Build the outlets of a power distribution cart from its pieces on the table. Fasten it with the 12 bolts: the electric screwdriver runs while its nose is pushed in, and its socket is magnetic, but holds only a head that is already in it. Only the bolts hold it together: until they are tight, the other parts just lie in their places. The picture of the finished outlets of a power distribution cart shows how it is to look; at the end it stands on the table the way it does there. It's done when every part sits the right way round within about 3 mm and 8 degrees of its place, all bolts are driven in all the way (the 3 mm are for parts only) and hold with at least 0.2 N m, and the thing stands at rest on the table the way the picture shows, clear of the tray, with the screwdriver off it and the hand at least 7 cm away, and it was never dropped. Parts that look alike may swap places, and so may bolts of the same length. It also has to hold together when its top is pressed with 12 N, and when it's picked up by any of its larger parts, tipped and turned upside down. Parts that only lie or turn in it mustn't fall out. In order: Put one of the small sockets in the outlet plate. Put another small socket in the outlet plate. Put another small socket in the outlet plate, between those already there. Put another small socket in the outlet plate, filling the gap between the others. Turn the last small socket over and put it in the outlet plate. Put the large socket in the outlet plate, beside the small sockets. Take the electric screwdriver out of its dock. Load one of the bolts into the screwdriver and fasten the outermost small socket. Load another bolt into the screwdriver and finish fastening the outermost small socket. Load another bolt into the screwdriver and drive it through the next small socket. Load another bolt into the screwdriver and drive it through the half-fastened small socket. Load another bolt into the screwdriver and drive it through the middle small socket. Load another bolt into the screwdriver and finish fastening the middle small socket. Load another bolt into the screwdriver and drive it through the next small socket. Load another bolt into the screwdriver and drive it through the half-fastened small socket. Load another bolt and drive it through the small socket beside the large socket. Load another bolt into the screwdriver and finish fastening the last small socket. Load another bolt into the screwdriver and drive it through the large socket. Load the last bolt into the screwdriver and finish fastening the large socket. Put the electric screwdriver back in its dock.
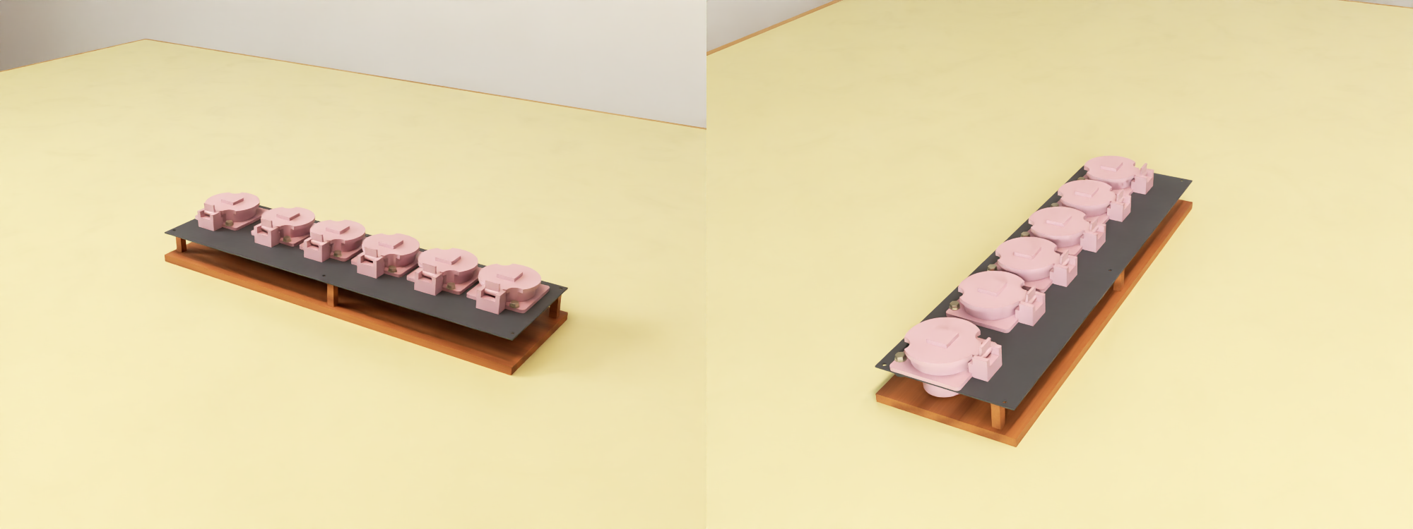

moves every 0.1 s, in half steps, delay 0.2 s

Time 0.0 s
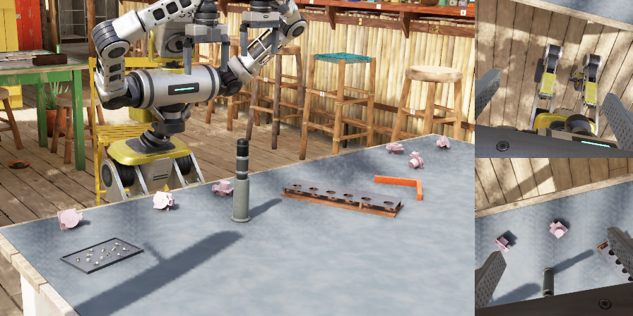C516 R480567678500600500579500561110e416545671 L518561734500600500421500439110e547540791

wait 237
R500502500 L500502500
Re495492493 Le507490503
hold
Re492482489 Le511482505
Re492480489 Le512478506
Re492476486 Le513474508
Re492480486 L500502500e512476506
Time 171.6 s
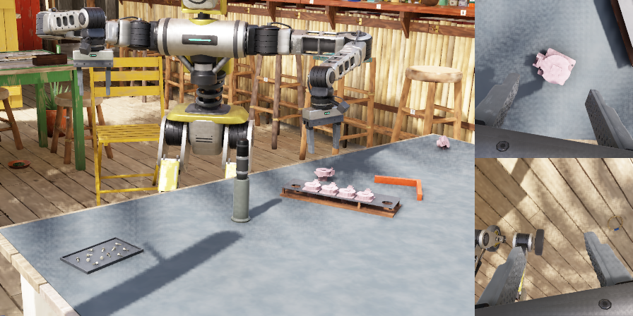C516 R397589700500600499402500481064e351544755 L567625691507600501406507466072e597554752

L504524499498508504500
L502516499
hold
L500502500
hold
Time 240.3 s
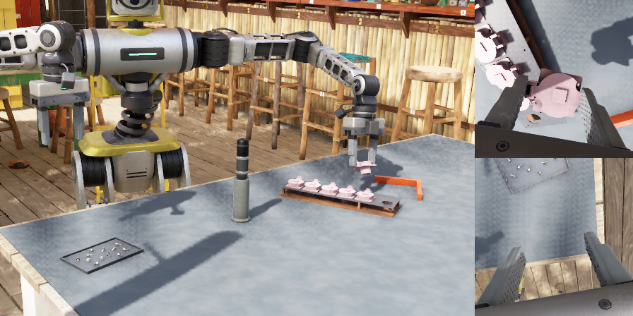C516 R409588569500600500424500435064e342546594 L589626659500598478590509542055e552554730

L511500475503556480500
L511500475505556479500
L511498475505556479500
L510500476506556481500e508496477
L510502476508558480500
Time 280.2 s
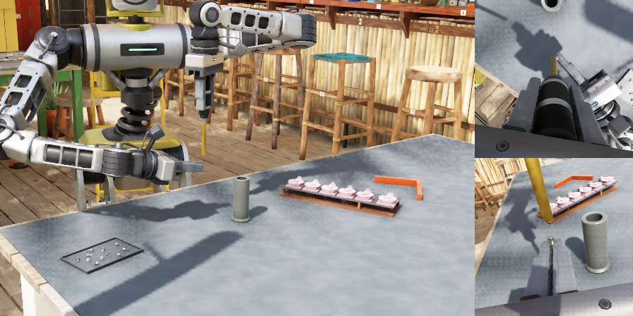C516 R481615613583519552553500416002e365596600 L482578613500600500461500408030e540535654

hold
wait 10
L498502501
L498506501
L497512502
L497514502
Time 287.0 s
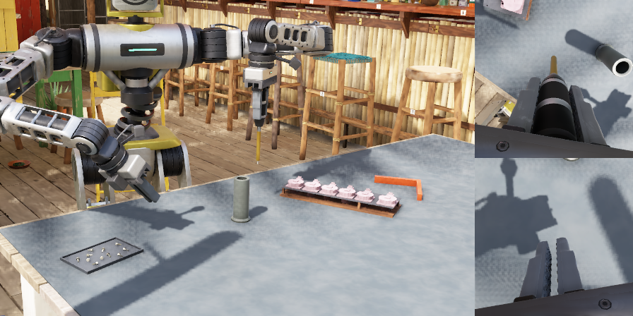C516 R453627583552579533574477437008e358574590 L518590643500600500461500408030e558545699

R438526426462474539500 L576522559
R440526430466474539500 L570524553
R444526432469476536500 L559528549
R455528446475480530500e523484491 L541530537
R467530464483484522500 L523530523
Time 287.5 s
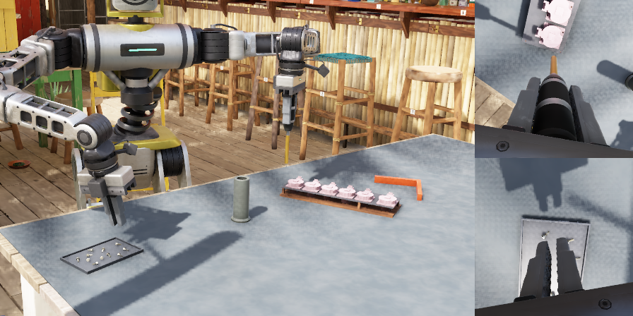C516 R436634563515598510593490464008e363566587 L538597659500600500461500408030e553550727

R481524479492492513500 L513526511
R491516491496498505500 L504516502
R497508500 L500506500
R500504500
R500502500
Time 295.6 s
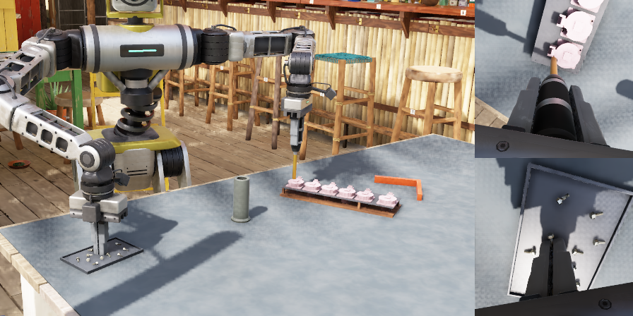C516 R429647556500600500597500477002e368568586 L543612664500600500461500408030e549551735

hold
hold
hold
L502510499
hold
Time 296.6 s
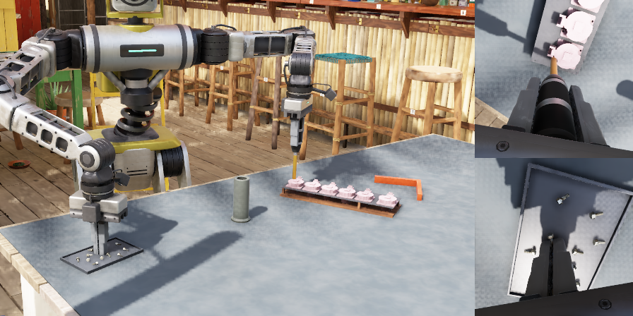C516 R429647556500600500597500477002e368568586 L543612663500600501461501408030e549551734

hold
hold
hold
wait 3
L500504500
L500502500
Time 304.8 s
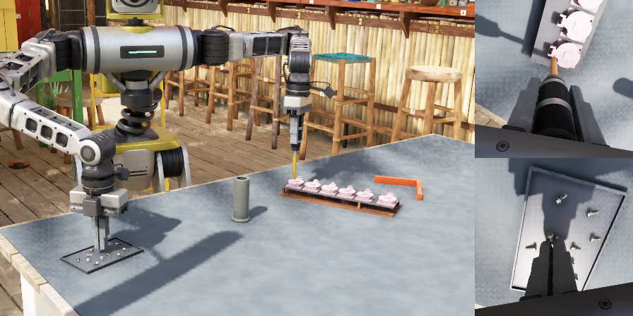C516 R430643556501600500597499476002e367567586 L543612666499599490462490408030e544551744

R538482544520516476500 L501510529468500500500e413512567
R541486547521518475500e486506508 L499502520477500499500
R542482546523518474500 L499492513487500499500e457508526
R541482547523518474500 L499476498500500500500
R536484548524518475500 L498460487512500499500
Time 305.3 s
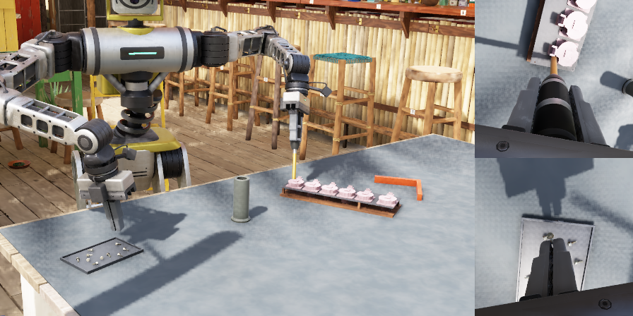C516 R439636566520597513592486463002e363567587 L543613675498592461462464415030e522552764

R538478547525516477500 L493452463522500499500
R539480548527516476500 L489454444530500501500
R542480549528516478500 L486460424534500500500
R544480548528514478500 L479464415534500500500
R542478546528514478500 L466468414530500498500
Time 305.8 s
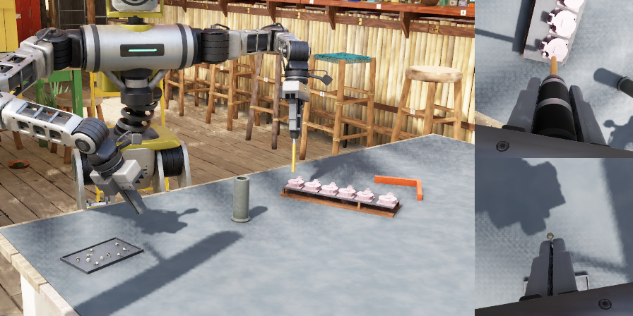C516 R450630579545585529580477444002e359572589 L542603668499596474461475411030e534551754

R540478545529514479500 L455468419523500498500
R538478547529512479500 L441468427514500500500
R539478548529512479500 L428468433507500500500e525488379
R538478547531510481500 L417468439
R538478547531510481500 L415468443e501480391
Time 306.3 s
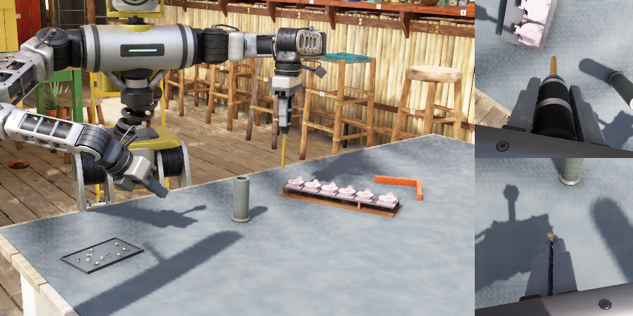C516 R461624592565564542567479428002e358579592 L531595646500600499461499408030e557550714

R539478548532510480500 L413470444
R538476549532508480500 L412468442
R535478546532506482500 L412468442e471476390
R535480542528504485500 L417470441
R534484537522502487500 L419470442
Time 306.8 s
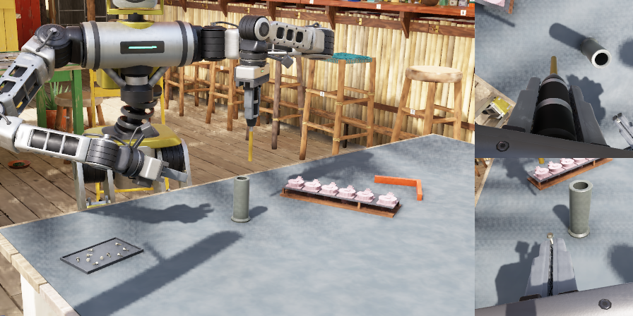C516 R472618605578537550557490418002e360587597 L508586631500600500461500408030e556545683

R529488531516502491500 L421470441
R521498519 L431480451
R513502511 L445490463
R505502504500500500500 L468496479
L486498490
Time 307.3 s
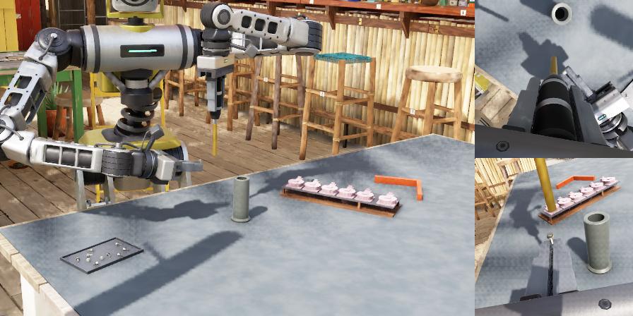C516 R480615613583519553554500416002e365596600 L487579616500600500461500408030e543539657

hold
L499500498
L500500500
hold
hold
hold
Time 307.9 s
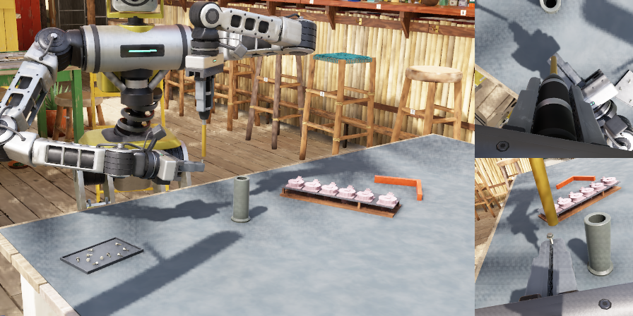C516 R481615614583519553554500416002e365596600 L482579613500600500461500408030e540539653

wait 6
L498500501
L498502501
L497504502
L493506505
L493508505e500498500
L497510502
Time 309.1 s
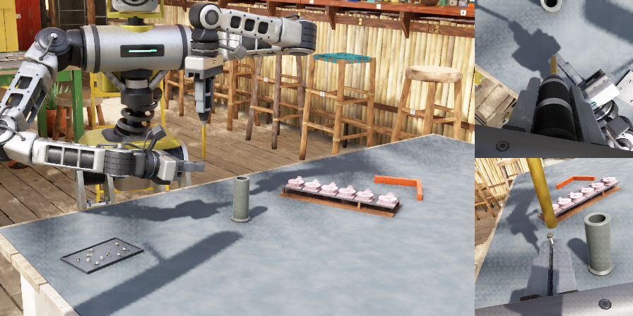C516 R481615614583519553554500416002e365596600 L481580613500600500461500408030e540539653

L498508501500504500500
L501504502501510502500
L501502502500534500500
L500502500500564500500
L498500501500584500500
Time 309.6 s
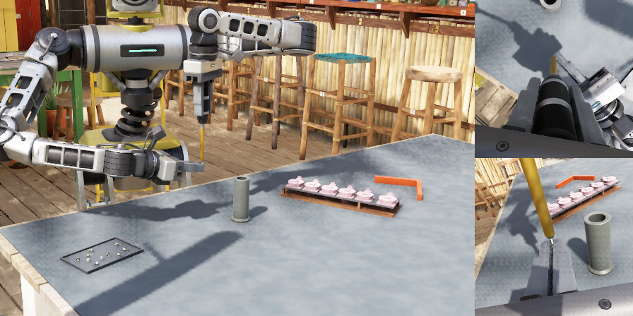C516 R481615614583520553554500416002e365596600 L481582614500600500455500411030e540539653

L500498500500592500500
L500498500500596500500e498506497
L500500500502596499500e498488501
Re500494497 L497498500502586499500e500480503
L500498500500566500500
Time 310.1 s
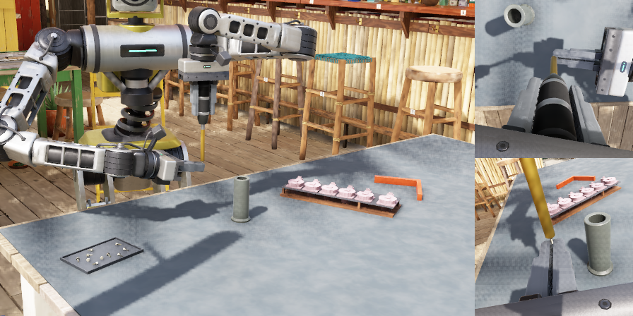C516 R481615614583519553554500416001e365596600 L481582614500600500404500471030e540542652

L500498500500512500500
L500500500500452500500
L500498500502416499500
L501498502500406500500
L501500502500404500500e502484506
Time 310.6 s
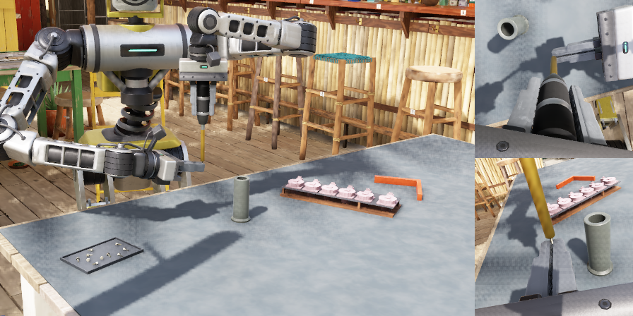C516 R481615614583519553554500416002e365596600 L481582613500600500402500482030e540540652

L500500500500404500500
L498500501500414500500
L498500501500428500500
L500500500500454500500
L500500500
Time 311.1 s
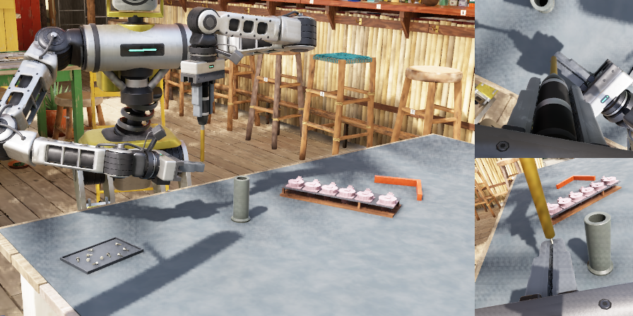C516 R481615614582519553554500416002e365596600 L481582614500600500448500414030e540537653

L500500500501496502500
hold
hold
hold
hold
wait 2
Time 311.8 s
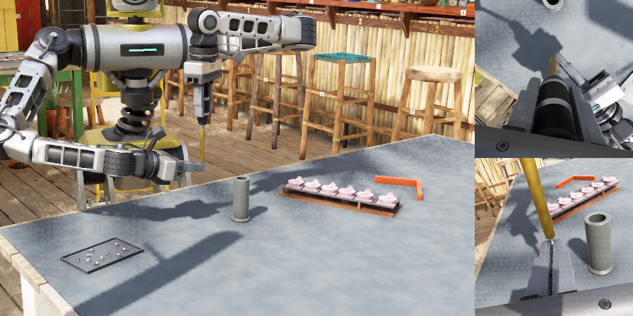C516 R481615614582520553554500416001e365595600 L481582614500600500461500408030e540536653

hold
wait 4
R501500502500500500514
R501500502500500500511
hold
R500500500
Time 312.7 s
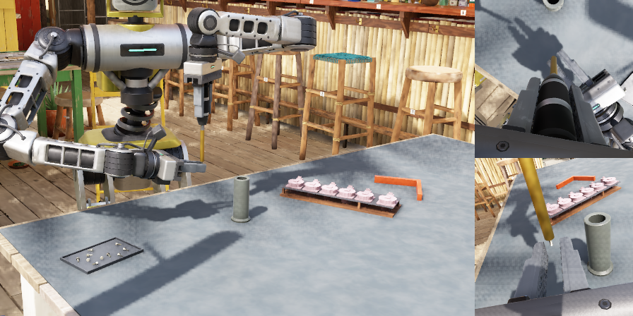C516 R481615614583519553554500416015e365596600 L481582614500600501461501408030e540536653

hold
L500496500
L501492502
R499500498 L501484502
R493500493 L510484507
R484498487501502502500 L526488516
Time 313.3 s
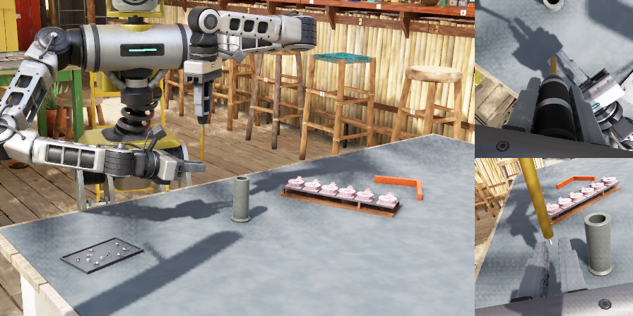C516 R481615614582519553554500416012e365596600 L481581614500600501461500408030e540536654

R477498482506504508503 L546498526
R471500476513504518500 L561508538e542508563
R470506472519508531500 L572518547
R472510468525512539494 L579522549
R472514468528514544500 L583524551
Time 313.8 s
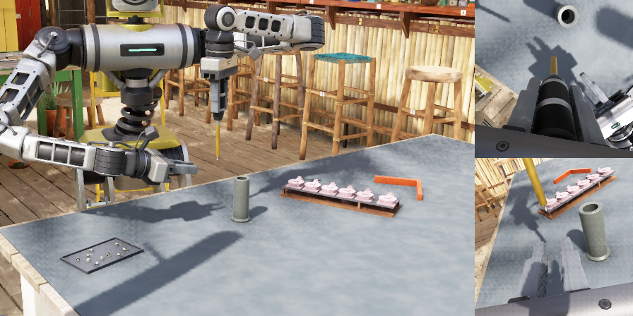C516 R475615609582524552551511415015e361593599 L492581620500600500461500408030e547537663

R474516467531518547500 L583522551
R474514467529520548500 L581522553499500498500
R474514467528522546500 L580526551
R471514466527524545500 L579528549
R471514466527526545500 L579528549
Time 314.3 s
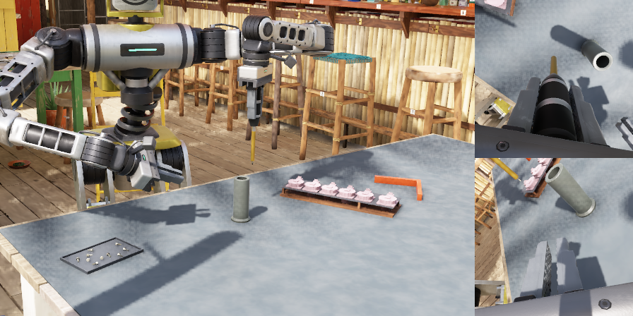C516 R468618600576543548524551417008e358581593 L515588634500600500461500408030e557544689

R470514465525530546500 L581526548
R473516465524532544500 L581524548
R474514467523532543500 L571528545
R472514468523534543500e508456487 L557536535
R471514466522536541500 L541538523
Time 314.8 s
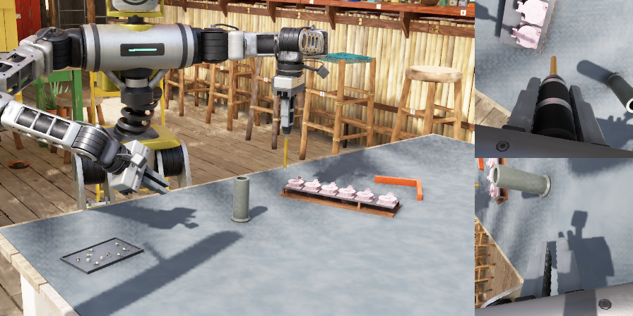C516 R460623591567562542477570432008e357570589 L536596647500600500461500408030e557549714

R473514465519538541500 L523536511
R473514465518540539500 L508528504
R472514468518542539500 L503518500
R470514468515542538500 L500508500
R468512466514544537500 L500502500
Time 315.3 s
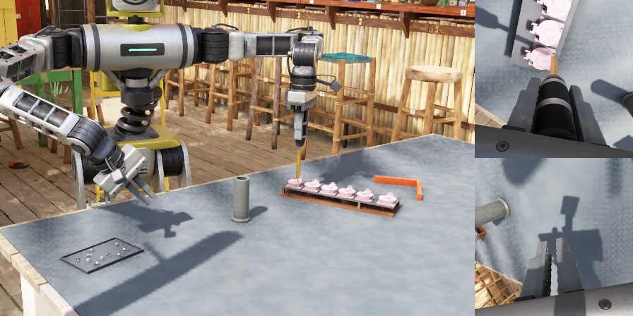C516 R452626582554577534433564463008e359559587 L544605652500600500461500408030e554550723

R470512465513546535500
R471512466510546535500
R471512466507546534500
R471510466506548533500
R470510465505550531500
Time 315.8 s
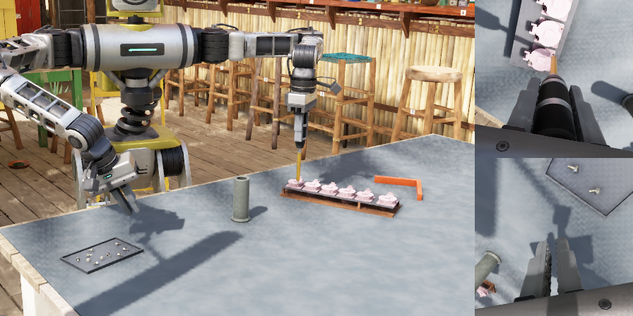C516 R444630573538589524408539504008e362552585 L544606652500600500461500408030e554550723

R470512465504552529500e522472497
R470512465502552528500
R473512465500552527500e518490497
R471512466497552527500 Le500508500
R468510466496554525500e509504499
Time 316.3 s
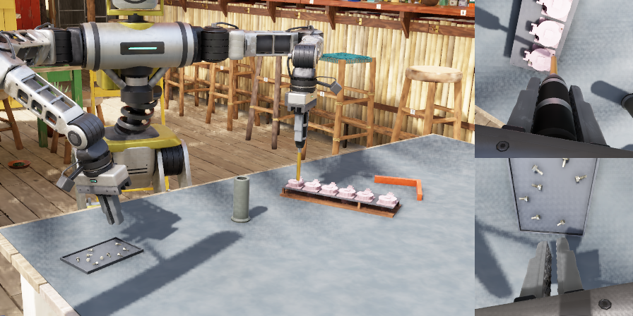C516 R436632564521597514414512549008e367545584 L544606652500600500461500408030e554550723

R470510468493552522500
R474512470492548520500e512508499
R479520473493540517500 Le500506500
R485522479494530512500e509518499
R491520487495518506500 Le500494500
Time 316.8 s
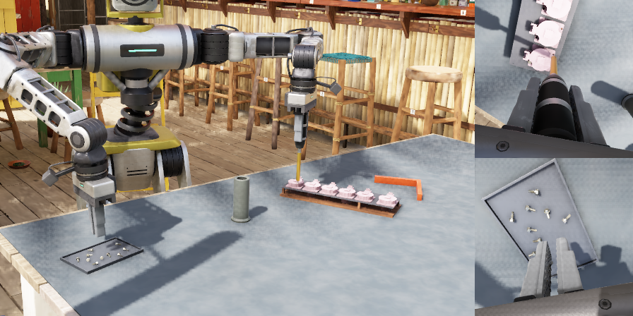C516 R428636555504600503444500583008e370546584 L544606652500600500461500408030e554551723

R493518497
R502506499
hold
hold
hold
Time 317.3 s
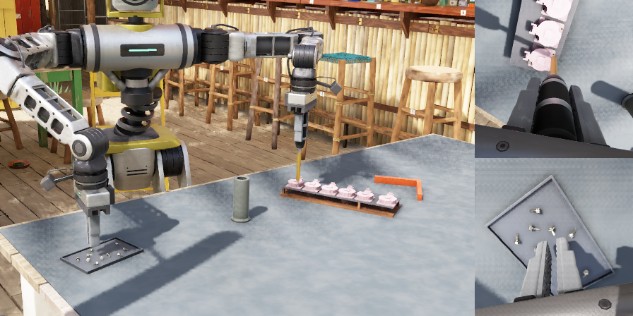C516 R427640553500600500454500589008e373548583 L544606652500600500461500408030e554551723

hold
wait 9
R498504501 L500500500
R498508501 L500502500
R498514501 L501506502
R498522501 L501510502
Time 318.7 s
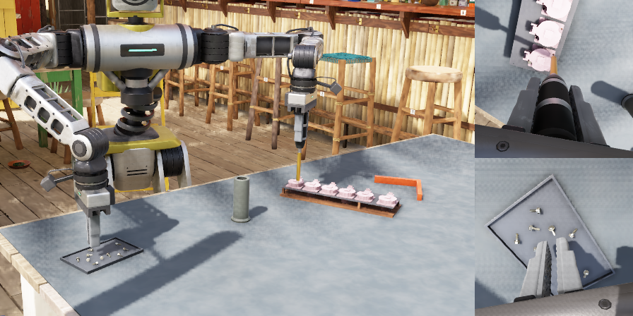C516 R427641553500600500454500589008e373548583 L544606652500600500461500408030e554551723

R498524501 L501510502
R497520500 L500506500
R500514500 L500504500
R500510500 L500504500
hold
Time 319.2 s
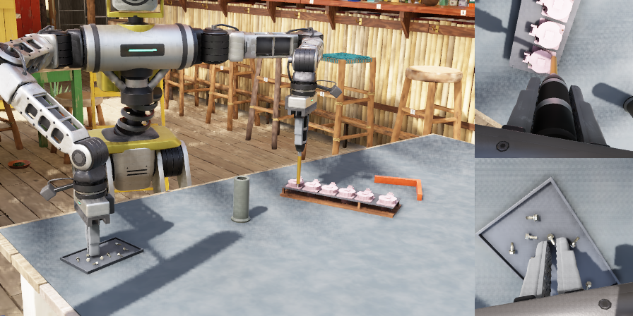C516 R426646553500600500454500589008e374551583 L544608652500600500461500408030e554551723

L498500501
R500500500500498500492 L500500500
hold
hold
hold
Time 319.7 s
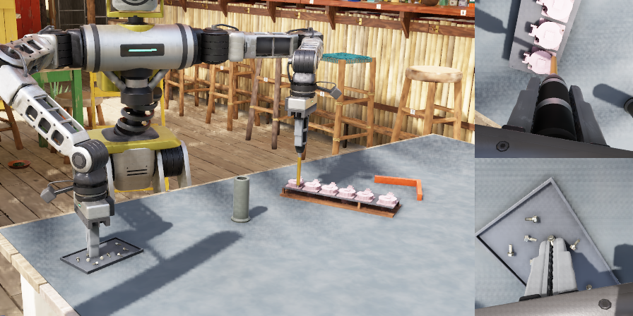C516 R426646553500600500453500588002e374552583 L544609652500600500461500408030e554551723

L498498501
hold
hold
L499500498
L500500497
hold
